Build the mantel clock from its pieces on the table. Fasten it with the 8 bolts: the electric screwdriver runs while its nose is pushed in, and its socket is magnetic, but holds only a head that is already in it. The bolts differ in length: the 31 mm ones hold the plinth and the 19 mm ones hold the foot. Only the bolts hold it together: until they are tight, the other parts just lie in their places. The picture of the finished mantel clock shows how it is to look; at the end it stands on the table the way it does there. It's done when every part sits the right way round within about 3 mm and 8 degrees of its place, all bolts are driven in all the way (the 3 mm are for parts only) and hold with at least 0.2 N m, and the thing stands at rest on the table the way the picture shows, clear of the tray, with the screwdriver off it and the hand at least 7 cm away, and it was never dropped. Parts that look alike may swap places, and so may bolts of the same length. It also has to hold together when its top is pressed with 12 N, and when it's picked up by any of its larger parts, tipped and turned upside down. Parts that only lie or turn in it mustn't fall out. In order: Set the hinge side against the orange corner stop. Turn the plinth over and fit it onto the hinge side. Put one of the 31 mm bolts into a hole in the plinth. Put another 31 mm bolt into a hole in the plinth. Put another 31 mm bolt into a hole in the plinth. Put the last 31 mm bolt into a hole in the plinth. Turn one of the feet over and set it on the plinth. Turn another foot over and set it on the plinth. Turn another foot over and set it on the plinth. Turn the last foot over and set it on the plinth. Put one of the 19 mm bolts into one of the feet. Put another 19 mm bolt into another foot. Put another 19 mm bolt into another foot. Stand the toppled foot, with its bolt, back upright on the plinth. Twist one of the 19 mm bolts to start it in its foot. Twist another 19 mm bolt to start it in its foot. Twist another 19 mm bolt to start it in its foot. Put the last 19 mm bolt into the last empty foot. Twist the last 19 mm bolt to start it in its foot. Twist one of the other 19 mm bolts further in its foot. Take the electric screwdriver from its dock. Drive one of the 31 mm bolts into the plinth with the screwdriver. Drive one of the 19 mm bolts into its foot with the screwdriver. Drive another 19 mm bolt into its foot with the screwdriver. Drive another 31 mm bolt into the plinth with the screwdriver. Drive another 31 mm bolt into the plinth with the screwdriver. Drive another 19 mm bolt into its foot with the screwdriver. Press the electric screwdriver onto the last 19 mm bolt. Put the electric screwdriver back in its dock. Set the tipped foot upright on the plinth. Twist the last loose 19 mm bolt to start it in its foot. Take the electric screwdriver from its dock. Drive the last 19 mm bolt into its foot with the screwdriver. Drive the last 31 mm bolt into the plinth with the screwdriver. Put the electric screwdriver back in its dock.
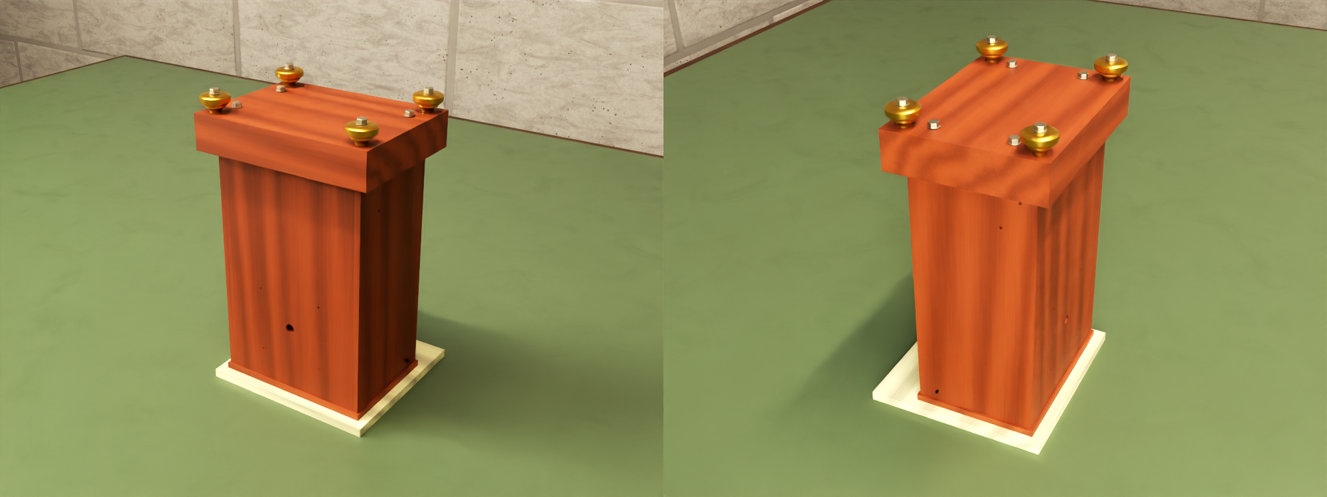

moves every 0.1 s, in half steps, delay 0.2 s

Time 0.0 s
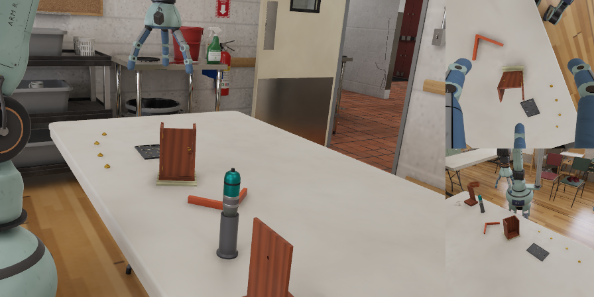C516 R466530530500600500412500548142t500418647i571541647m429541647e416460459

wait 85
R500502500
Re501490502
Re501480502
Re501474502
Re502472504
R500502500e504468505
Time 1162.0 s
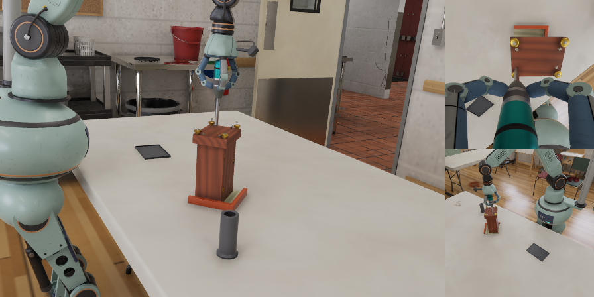C516 R502547547497600498424497435028t500474632i518508631m481508631e429441558

hold
hold
hold
R497508499
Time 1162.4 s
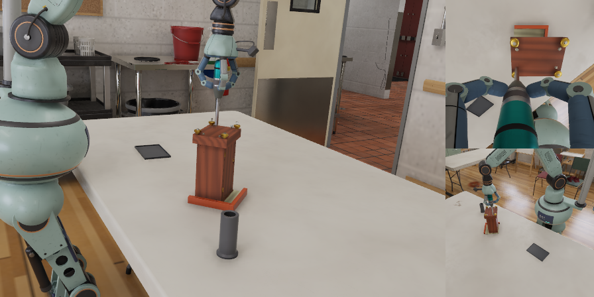C516 R502547547497600498424497435028t500474632i518508631m481508631e429441558

hold
R500506500
hold
hold
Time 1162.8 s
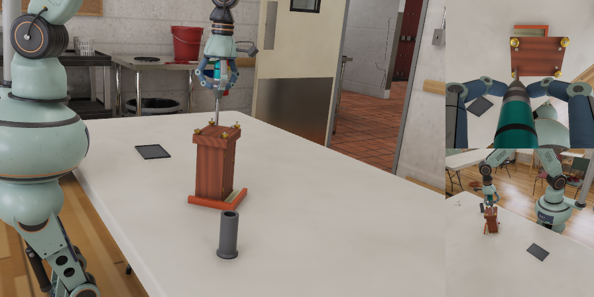C516 R502547547497600498424497435028t500474632i518508631m481508631e429441558

hold
hold
hold
R498508501
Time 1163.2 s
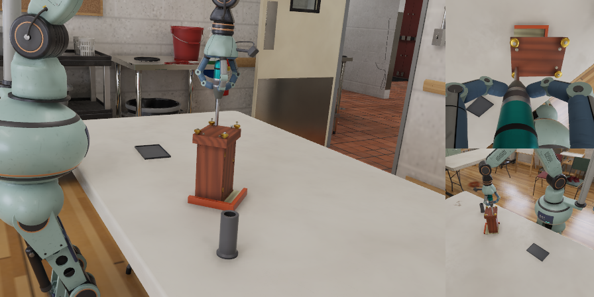C516 R502547547497600498424497435028t500474632i518508631m481508631e429441558

Rt500512493
hold
hold
hold
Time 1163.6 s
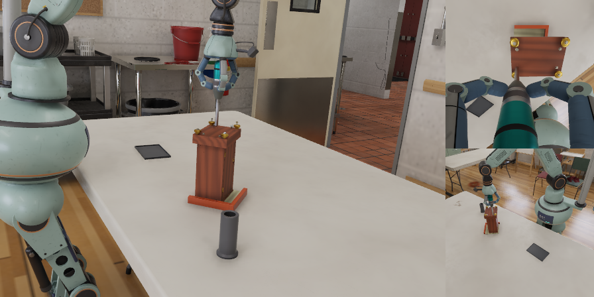C516 R502547548497600498424497435028t500474632i518508631m481508631e429441558

Rt500513494
R499506498
hold
R500506500t500512494
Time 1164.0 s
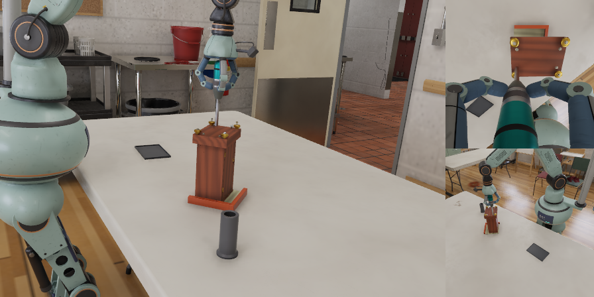C516 R502547548497600498424497435028t500474632i518507631m481508630e429441558

hold
hold
hold
hold
